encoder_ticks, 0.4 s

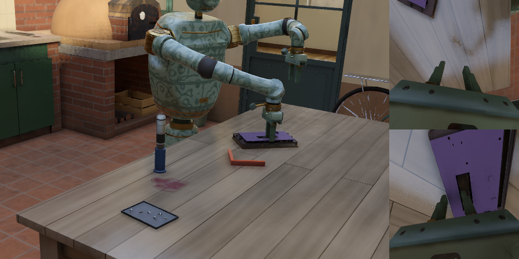R joints 89 0 -101 50 -117 88 -35, 582 -13 45, 0 0 -100, -87 50 0, 33. L joints 123 62 -109 113 -112 105 -93, 453 301 242, 0 -1 -100, -94 34 0, 43. Torso joints 279. Base. Camera 1783 -1608 692, -69 66 -30, 68 73 5
3058,2046,895,2616,716,3053,1655,33,3453,2748,807,3337,771,3248,984,43,279,0,0,2048

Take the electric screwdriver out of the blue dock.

3064,2048,895,2621,717,3058,1655,33,3453,2748,807,3337,771,3248,985,43,279,0,0,2048
